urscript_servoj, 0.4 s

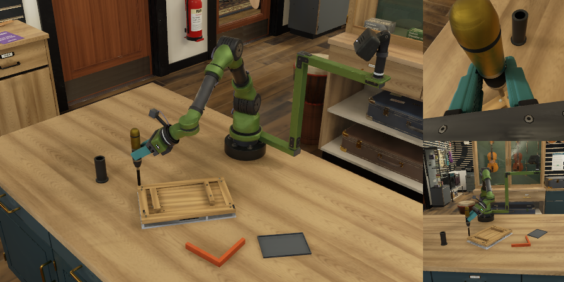R joints -17 26 -2 103 -87 66 -81, 500 -38 186, 44 -69 -57, -84 -54 1, 31. Camera 1329 1145 1051, -61 -61 -50, -71 70 0
servoj([-0.2956, 0.4528, -0.0289, 1.7943, -1.5140, 1.1588, -1.4213])
rq_move(170)

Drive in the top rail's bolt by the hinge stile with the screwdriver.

servoj([-0.3097, 0.4620, -0.0256, 1.7859, -1.5154, 1.1754, -1.4186])
rq_move(254)
